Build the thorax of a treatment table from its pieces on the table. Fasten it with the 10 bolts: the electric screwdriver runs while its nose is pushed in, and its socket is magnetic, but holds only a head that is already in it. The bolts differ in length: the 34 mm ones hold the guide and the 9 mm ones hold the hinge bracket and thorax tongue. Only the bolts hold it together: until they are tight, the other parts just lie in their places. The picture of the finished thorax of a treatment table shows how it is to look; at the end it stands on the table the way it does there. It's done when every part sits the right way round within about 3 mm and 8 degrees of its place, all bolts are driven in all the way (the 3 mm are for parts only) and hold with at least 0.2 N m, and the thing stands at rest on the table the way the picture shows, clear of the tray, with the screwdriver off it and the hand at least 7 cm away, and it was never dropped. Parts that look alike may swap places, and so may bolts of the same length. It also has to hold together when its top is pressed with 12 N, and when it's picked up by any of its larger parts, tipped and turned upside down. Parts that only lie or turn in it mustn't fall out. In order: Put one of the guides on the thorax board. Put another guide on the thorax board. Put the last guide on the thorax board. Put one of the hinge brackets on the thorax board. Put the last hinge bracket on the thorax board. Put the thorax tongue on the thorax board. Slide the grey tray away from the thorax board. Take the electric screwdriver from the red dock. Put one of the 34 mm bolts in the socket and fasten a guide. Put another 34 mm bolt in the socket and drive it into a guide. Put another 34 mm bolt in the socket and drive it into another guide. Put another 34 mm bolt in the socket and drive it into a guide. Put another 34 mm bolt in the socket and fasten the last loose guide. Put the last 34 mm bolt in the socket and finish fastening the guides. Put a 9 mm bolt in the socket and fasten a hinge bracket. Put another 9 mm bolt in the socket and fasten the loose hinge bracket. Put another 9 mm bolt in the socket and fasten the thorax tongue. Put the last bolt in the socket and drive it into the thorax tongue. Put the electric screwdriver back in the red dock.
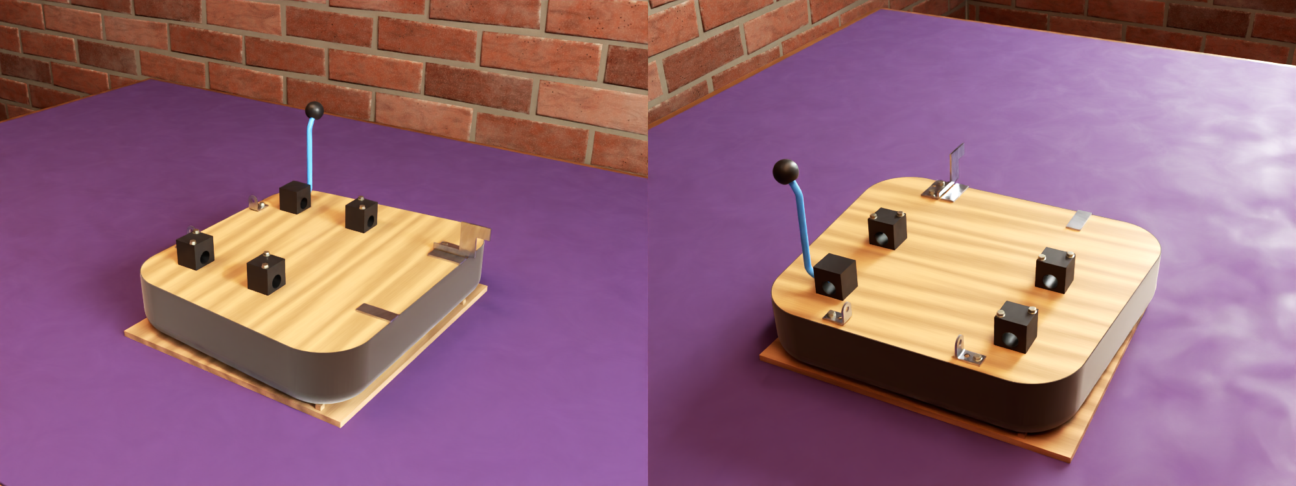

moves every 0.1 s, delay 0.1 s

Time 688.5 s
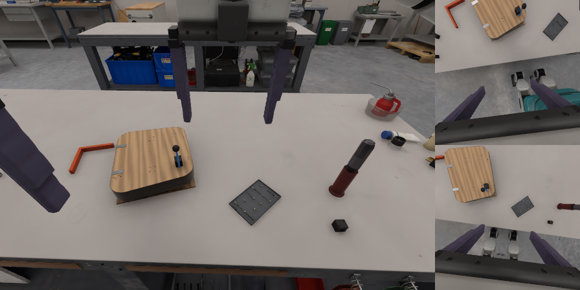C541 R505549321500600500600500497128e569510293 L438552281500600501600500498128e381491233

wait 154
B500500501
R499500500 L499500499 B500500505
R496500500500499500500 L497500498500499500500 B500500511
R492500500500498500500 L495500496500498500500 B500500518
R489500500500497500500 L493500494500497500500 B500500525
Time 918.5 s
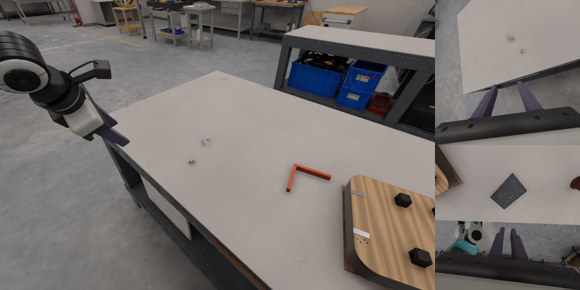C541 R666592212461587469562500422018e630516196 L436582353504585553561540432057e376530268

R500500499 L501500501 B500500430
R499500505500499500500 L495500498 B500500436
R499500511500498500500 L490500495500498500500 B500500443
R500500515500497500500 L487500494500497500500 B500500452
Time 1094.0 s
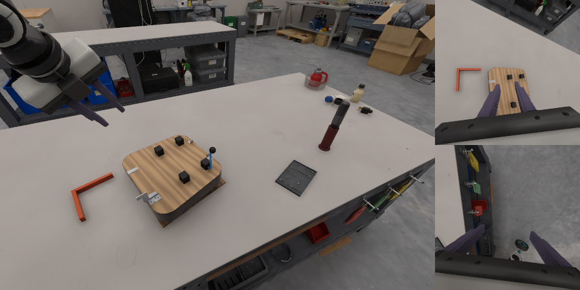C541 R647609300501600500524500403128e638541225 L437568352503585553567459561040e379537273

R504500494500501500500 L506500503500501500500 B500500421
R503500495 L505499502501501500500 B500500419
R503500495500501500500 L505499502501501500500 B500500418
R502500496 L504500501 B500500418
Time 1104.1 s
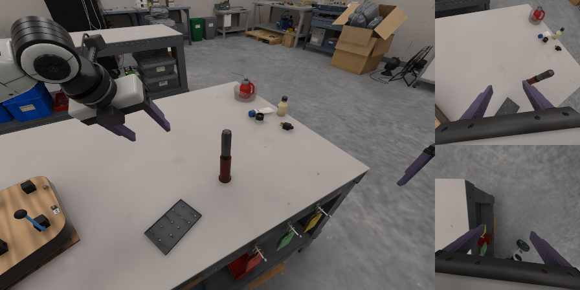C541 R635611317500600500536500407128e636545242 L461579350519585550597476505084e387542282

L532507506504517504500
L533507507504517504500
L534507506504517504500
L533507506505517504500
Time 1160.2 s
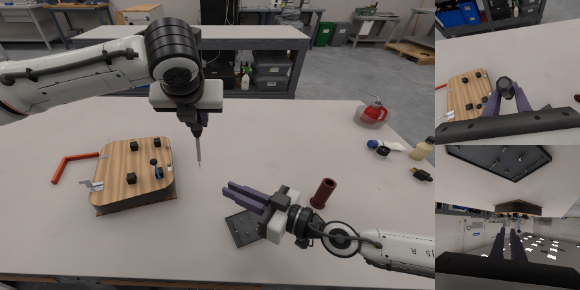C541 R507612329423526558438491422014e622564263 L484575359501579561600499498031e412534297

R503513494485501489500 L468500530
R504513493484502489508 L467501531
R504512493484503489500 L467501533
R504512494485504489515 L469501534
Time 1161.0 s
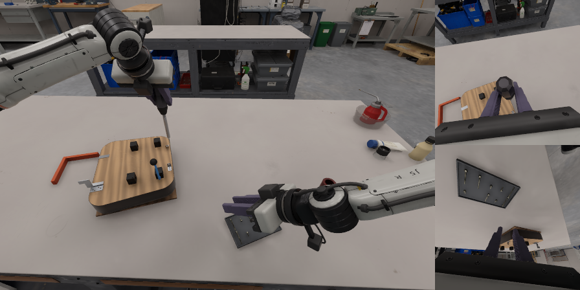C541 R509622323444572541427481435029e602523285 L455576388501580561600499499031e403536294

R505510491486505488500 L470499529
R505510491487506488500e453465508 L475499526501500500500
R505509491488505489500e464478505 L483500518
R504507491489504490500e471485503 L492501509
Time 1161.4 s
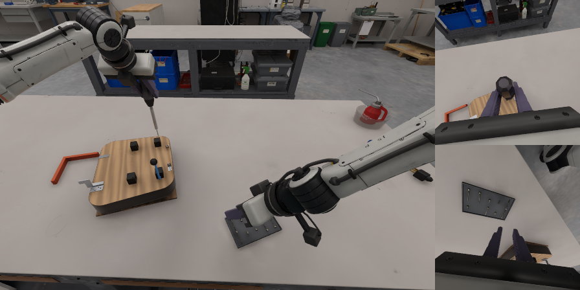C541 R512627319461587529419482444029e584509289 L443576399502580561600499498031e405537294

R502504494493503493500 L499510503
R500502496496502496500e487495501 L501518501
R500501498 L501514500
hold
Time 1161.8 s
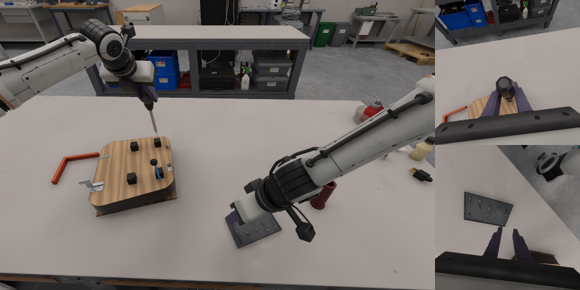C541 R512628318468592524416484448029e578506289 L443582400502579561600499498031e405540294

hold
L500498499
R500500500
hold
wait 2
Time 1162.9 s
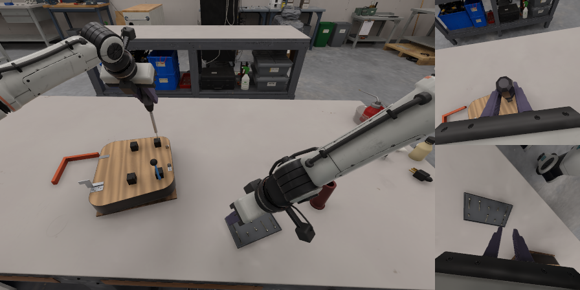C541 R512628317468592524416484448029e578506289 L443582400502579561600499498031e405540294

hold
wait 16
R501500499499501499500 L501502499
R501501498497502497500e488495500 L501504498
R502504496494503493500e483496501 L500503499
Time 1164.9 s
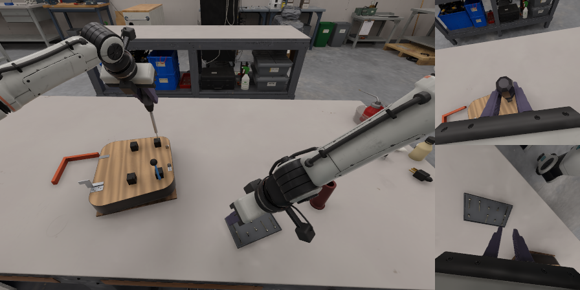C541 R512628317469592523415485449029e575505289 L443583400502579561600499498031e404540294

R503507494491504490500e486503504 L499502500
R504507492489505489500e496514508 L500502501
R504508490489506488500e501523510 L501502501
R505509490490505488500e498525511 L501503500
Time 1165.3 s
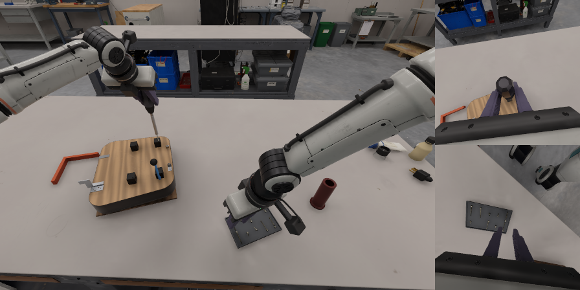C541 R514631315485598511410491457029e572510292 L443584400502579561600499498031e405541294

R504511491491504490500e495524510 L500503499
R503515494494503493500e497524509 L499504499
R502517497497502496500e500523507 L499506499
R501512500e502516504 L500507500
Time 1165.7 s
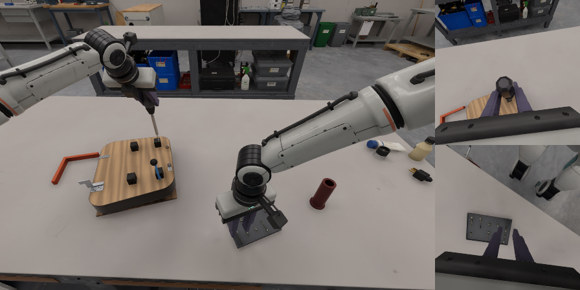C541 R515637311499600500407499463029e571521296 L443585400502579561600499498031e404541294

R501506500 L500507500
R500502500e502505500
hold
hold
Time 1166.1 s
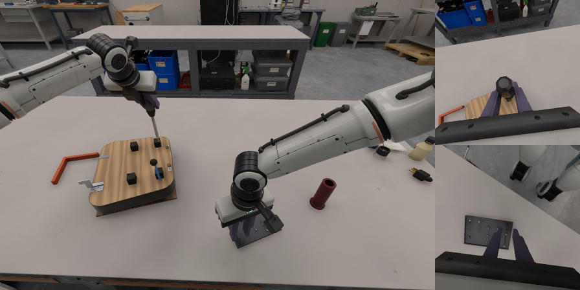C541 R516639311500600500407499463029e572523296 L443587400502580561600499498031e405542294

hold
hold
hold
hold
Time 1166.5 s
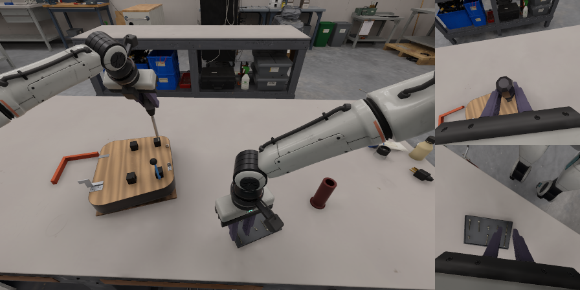C541 R516638311499600500407499463029e572523296 L443586400502579561600499498031e404542294

hold
hold
hold
hold
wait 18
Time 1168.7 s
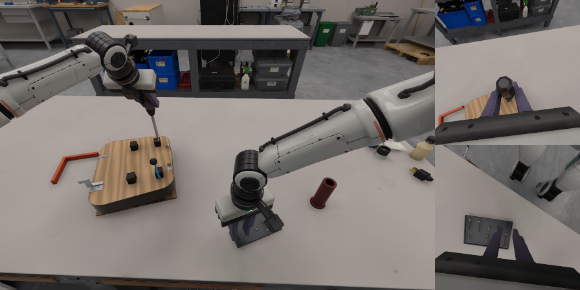C541 R516638311499600500407499463029e572523296 L443586400502579561600499498031e404542294

hold
R500501500500500500480 L500501499
R500501501500500501500e505505501 L500505500
R500502501499500502500 L500509500
R501504501498500504500e516513499 L500509500
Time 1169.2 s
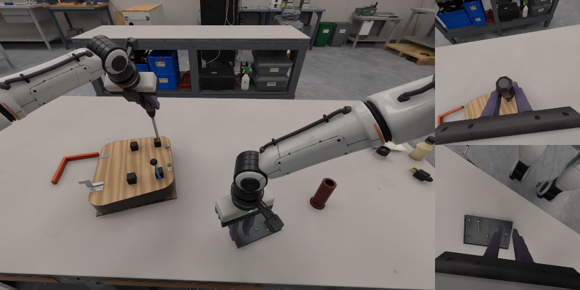C541 R516640312498600499407498463009e574525297 L443590400502579561600499498031e404543294

R501506500498500506500 L500509499e499503499
R501507500497500507500e522517498 L500506500
R500507501498500506500e521521497 L500505499
R501508500499500504500 L500507499
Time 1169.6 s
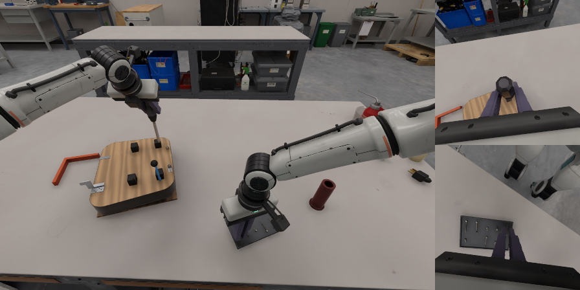C541 R516643312489599496408488464009e583534296 L443592400502579561600499498031e404545294

R500506501499500502500e508511498 L499508500
R500505501 Le499500500
R502504501
hold
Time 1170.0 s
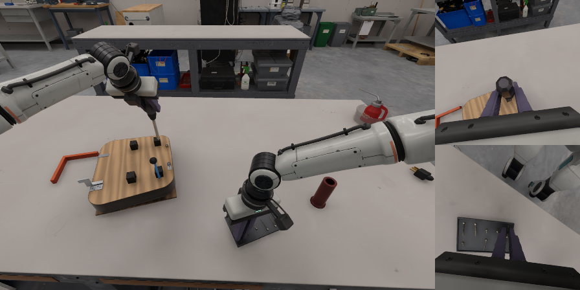C541 R516643312487599495408486464009e585535296 L443590400502579561600499498031e404542294

R501501501
R502502501
R503501502
R502501502501500499500
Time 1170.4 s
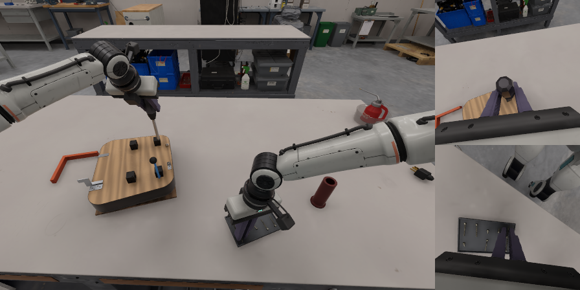C541 R517643313487599495408486464009e585535295 L443590400502579561600499498031e404542294

R500501501501500497500
R499501500502500495500
R500502500502500494500 L500506500
R500502500502500494500
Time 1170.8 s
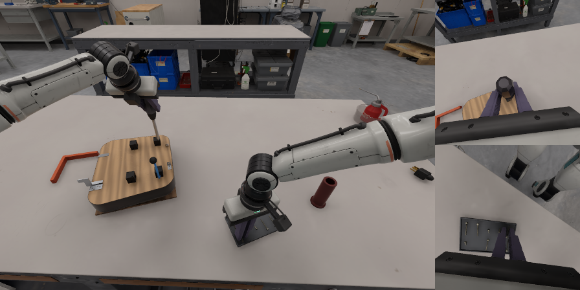C541 R517644313494600498407493463009e581534297 L443590400502579561600499498031e404542294

R500502501502500494500 L500507500
R500501501502500496500
R500501500
hold
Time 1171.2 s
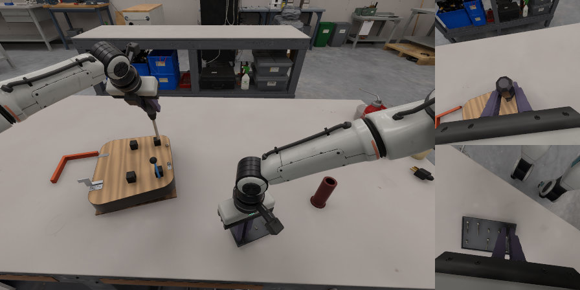C541 R517644313500600500407500463009e577533298 L443591400502579561600500498031e404542294

hold
R500501500499500500491
hold
R500501501500500500500
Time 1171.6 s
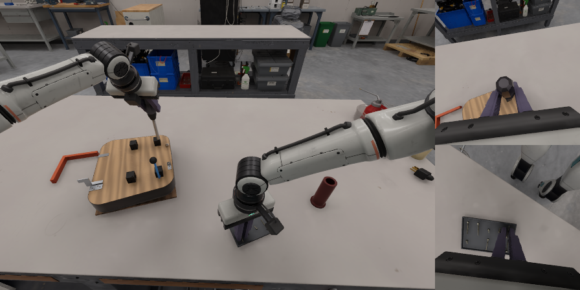C541 R517644313500600500407500463009e577533298 L443591400502579561600500498031e404542294

hold
hold
R499501500
hold
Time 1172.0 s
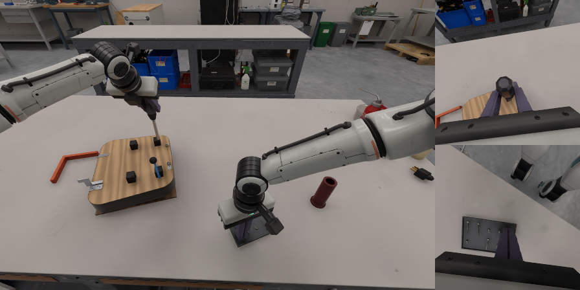C541 R517644313500600500407500463002e577533298 L443591400502579561600500498031e404542294

hold
hold
hold
hold
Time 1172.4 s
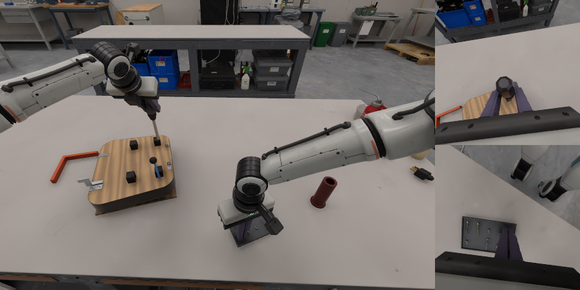C541 R517644313500600500407500463002e577533298 L443591400502579561600500498031e404542294

hold
hold
hold
hold
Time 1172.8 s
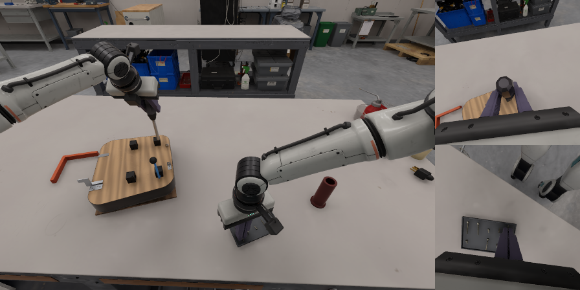C541 R517644313500600500407500463002e577533298 L443591400502579561600500498031e404542294

hold
hold
hold
hold
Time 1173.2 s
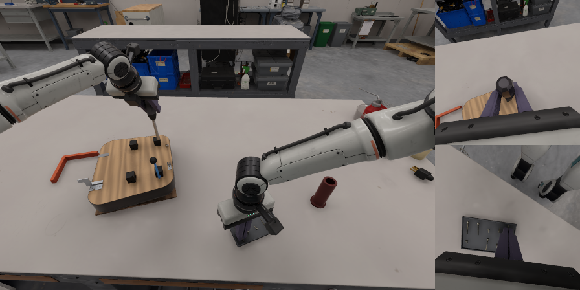C541 R517644313500600500407500463002e577533298 L443591400502579561600500498031e404542294

hold
hold
hold
hold
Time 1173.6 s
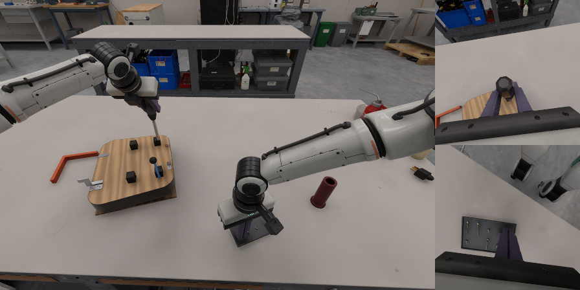C541 R517644313500600500407500463002e577533298 L443591400502579561600500498031e404542294

hold
R500499500
R500496500 L499505500
R500490501 L499506500
R500484502
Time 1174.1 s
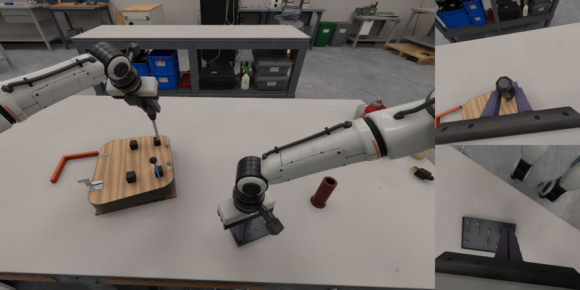C541 R517643312500600500407500463002e578531297 L443591400502579561600499498031e404543294

R500481505501500500500
R501481510504501500500
R500485520509501502500
R500491530513501503500e503488497
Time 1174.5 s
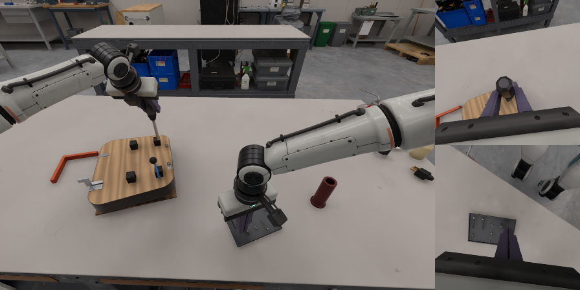C541 R517634316499600505407501464002e580526296 L443591400502579561600499498031e404543294

R500496536515502504500 L500506500
R499498538517502505500e508505499
R498499537518502506500e512513499
R497498536518502506500
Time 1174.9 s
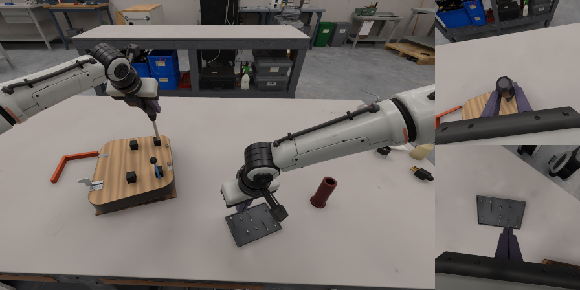C541 R517633331493596529406503467002e583528295 L443592400502579561600499498031e404543294

R497498535517501507500
R497498534517500508500
R496496530517500508500
R494493527517500508500
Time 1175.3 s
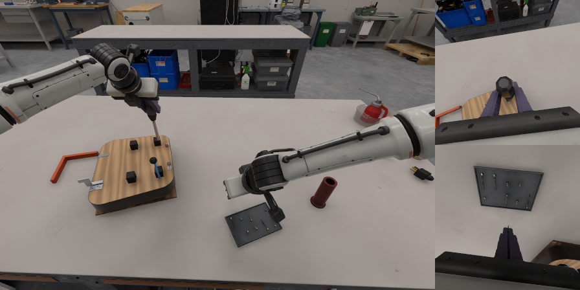C541 R516631347483584552405501469002e588534295 L443592400502579561600500498031e404543294

R494491524516499509500
R493488522516498510500
R492484519516497510500
R491482515516496509500 L500506499
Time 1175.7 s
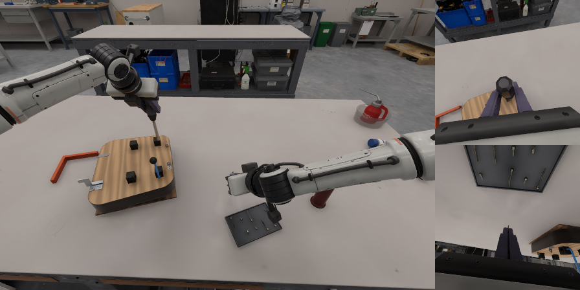C541 R513626357472566570406495467002e594544292 L443592400502579561600500498031e404543294

R491481511515495509500
R491480507515494510500 L500506500
R491480503515493510500
R490480500514492509500
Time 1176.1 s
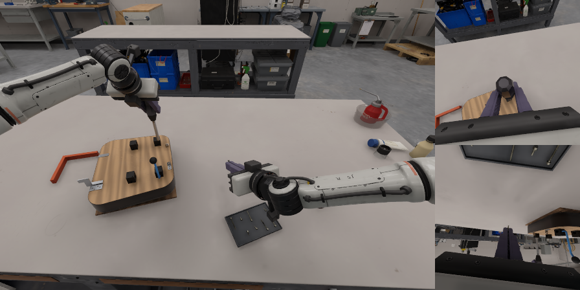C541 R509618361458543580410490458002e601554287 L443592400502579561600499498031e404543294

R489481495513491509500
R489482489513489508500
R490484483513488507500 L500506500
R491487478512488506500
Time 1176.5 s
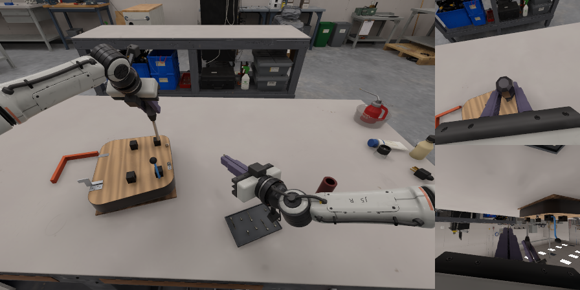C541 R504609357442521579419489443002e608564279 L443592400502579561600499498031e404543294

R491490474512487505500 L500507500
R491493471511486503500e511512484
R492496470510486502500 L500507500
R494499472508488501500
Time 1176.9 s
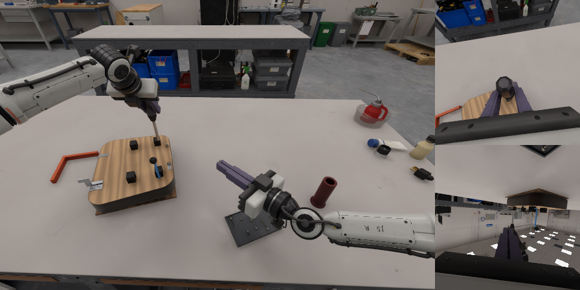C541 R501605345427505568432496427002e613569272 L443592400502579561600500498031e404543294

R496500481505492501500 L500507500
R498501490502496500500
R499501497501498500500
hold
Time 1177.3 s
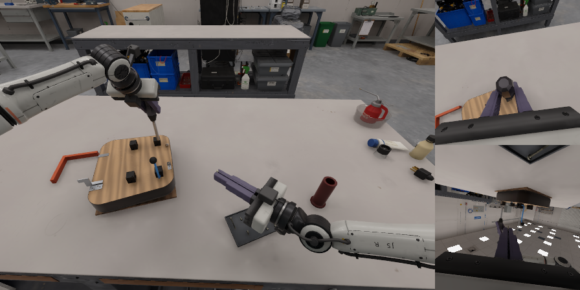C541 R500605337420501560440500420002e614570271 L443592400502579561600500498031e404543294

hold
hold
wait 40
L500502500
L501495499
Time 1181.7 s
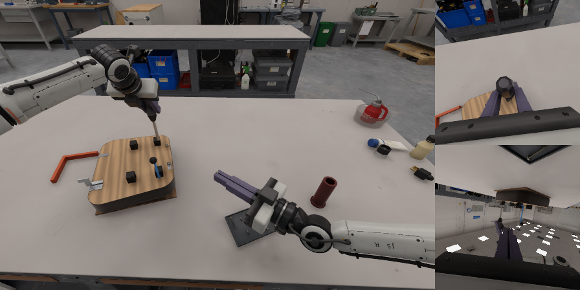C541 R499605337420500560440500420002e614570271 L443592400502579561600500498031e404543294

L503491498499501500500
L504485496499502500500
L510479490498505500500
L514482485496509501500
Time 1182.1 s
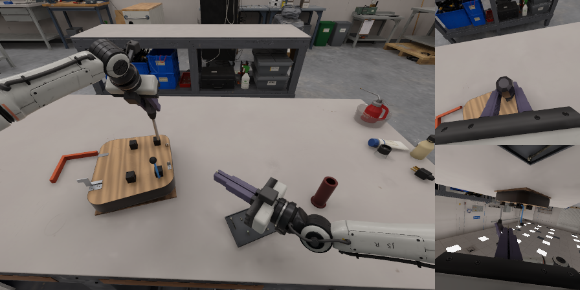C541 R500605337420500560440500420002e614569270 L445587399503580560600500495031e404540294

L519486480496512502500
L523486475496515502500
L526487473496516501500
L529489473496517501500
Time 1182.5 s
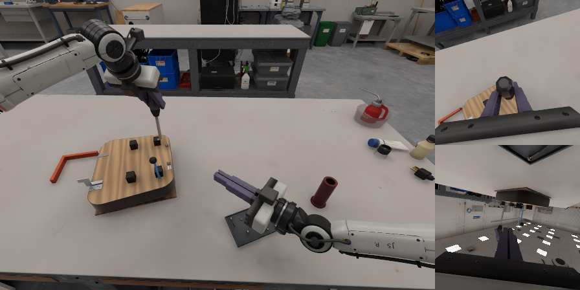C541 R500605337420500560440500420002e614569270 L454581389512583554597502475031e402538293

L529491473496517501500e499493499
L528490473497517501500
L527488473497517500500
L526488473497517499500
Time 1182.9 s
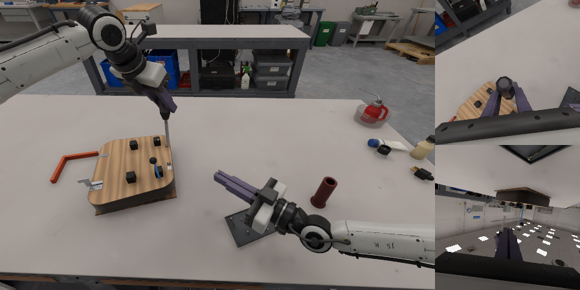C541 R500606337420500560440500420002e614570270 L466577377524586545587501451031e402536293

L526488472498518499500
L527488471499518499500
L528488471500517498500
L529489471500517498500
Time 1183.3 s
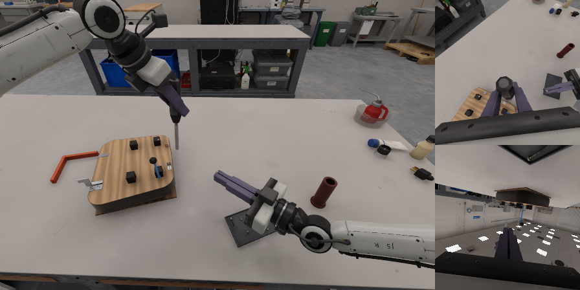C541 R500606337420500560440500420002e614570270 L479572364536587534571499429031e402536293

L529489471501517497500e501498501
L529487471501517497500
L527488471501517496500
L527490471502517496500
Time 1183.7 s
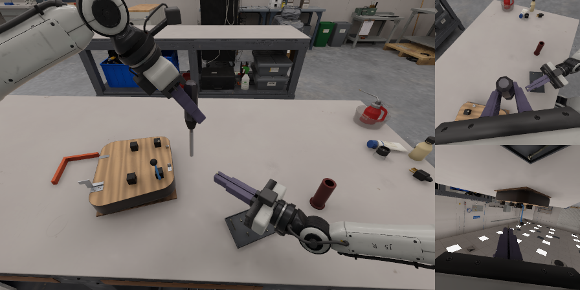C541 R500607337420500560440500420002e613570271 L492569352547585525550498413031e403537293

L526490473503516496500
L524492475502515496500
L518499481502511497500
L511506489501506498500
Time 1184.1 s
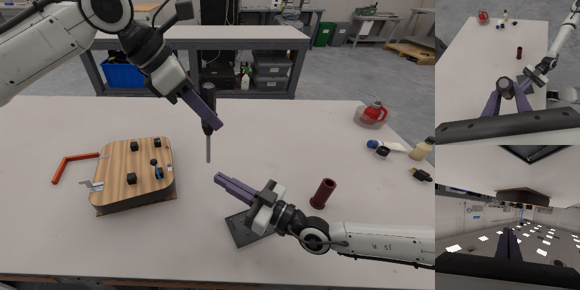C541 R499607337420500560440500420002e613570271 L503565340557581515528499404031e404539294

L505507495501503498500
L502506498500502499500
hold
L500500500
